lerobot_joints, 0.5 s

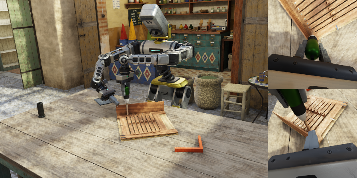R joints 80 23 -102 56 -24 52 -90, 566 -12 101, 1 85 -52, 100 -1 0, 0. L joints 91 11 -86 61 89 -93 -40, 546 51 175, 1 0 -100, 100 0 1, 35. Torso joints 365. Base. Camera 1705 1019 677, -75 -59 -30, -60 80 -6
{"right_j1.pos": 79.6, "right_j2.pos": 23.2, "right_j3.pos": -102.4, "right_j4.pos": 55.6, "right_j5.pos": -24.4, "right_j6.pos": 51.7, "right_j7.pos": -90.3, "right_grip.pos": 0, "left_j1.pos": 90.9, "left_j2.pos": 11.1, "left_j3.pos": -86.4, "left_j4.pos": 61.3, "left_j5.pos": 89.0, "left_j6.pos": -93.4, "left_j7.pos": -39.8, "left_grip.pos": 32, "t1.pos": 365.0, "forward.pos": 0.0, "left.pos": 0.0, "turn_left.pos": 0.0}

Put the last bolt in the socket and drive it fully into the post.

{"right_j1.pos": 79.4, "right_j2.pos": 23.0, "right_j3.pos": -102.8, "right_j4.pos": 55.4, "right_j5.pos": -24.7, "right_j6.pos": 51.8, "right_j7.pos": -90.2, "right_grip.pos": 0, "left_j1.pos": 90.8, "left_j2.pos": 11.9, "left_j3.pos": -86.3, "left_j4.pos": 62.6, "left_j5.pos": 89.0, "left_j6.pos": -93.5, "left_j7.pos": -39.3, "left_grip.pos": 23, "t1.pos": 364.8, "forward.pos": 0.0, "left.pos": 0.0, "turn_left.pos": 0.0}
